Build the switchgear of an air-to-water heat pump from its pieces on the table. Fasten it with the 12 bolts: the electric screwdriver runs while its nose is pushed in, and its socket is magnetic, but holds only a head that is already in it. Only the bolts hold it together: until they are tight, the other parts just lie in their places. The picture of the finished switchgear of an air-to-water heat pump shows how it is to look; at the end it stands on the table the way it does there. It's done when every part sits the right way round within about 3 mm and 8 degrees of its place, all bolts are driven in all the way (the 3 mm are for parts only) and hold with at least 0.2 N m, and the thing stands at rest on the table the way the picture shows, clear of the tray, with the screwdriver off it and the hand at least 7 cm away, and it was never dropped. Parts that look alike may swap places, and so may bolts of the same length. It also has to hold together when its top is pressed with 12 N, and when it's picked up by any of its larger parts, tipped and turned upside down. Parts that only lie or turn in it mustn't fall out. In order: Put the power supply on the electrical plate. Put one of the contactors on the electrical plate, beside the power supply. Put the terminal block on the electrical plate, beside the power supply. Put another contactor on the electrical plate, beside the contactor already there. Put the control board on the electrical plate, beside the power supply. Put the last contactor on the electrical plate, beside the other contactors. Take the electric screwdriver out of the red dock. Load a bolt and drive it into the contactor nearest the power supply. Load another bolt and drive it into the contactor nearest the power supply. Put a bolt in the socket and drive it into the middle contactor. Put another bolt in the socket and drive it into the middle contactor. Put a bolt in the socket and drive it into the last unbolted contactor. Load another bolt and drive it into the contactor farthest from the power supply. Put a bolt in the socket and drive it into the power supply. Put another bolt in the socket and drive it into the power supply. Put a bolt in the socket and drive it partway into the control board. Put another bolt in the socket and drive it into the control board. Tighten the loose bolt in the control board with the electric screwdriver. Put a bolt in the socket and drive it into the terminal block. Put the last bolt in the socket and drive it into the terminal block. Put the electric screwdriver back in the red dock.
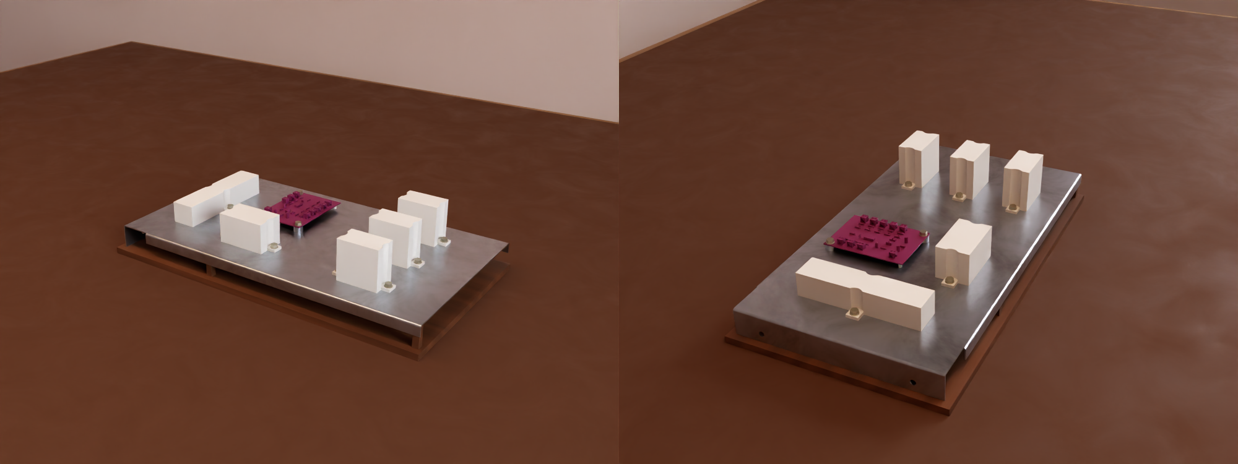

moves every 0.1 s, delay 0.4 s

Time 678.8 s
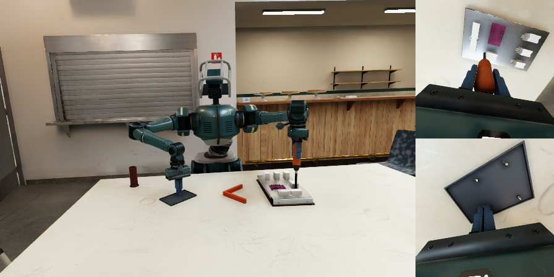C511 R461619523498600501412499452002e404546570 L594572506502600501500499600034e623534575

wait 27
R499500500
R499495500
R499487500
R501476500
R509470500500497496500
R526472501500490488500 L500496500
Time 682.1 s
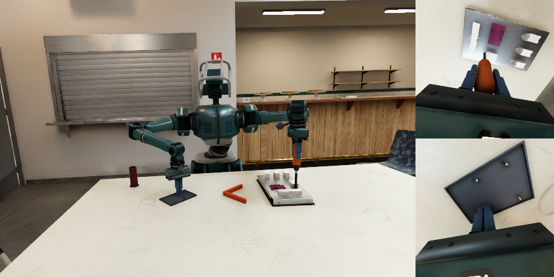C511 R461619523498600501412499452002e404546570 L594572506502600501500499600034e623534575

R544479502499483479500 L500492500
R557487503497479474500 L500485499
R562491504495477470500e505514497 L499477499
R563494506492478469500 L496469500
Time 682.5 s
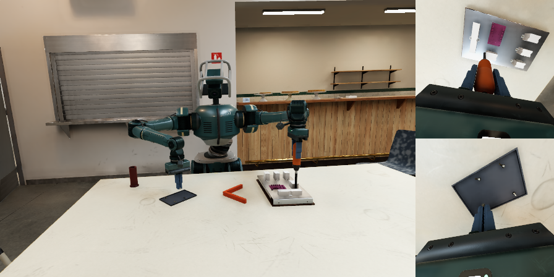C511 R462610523500600501413501451002e403543570 L594572506502600501500499600034e623534575

R563494507489479468500 L488464504
R563494507487480469500 L474471513e493481501
R563492505485482468500e513534496 L461478519e494477503
R562491505483484468500 L454484523
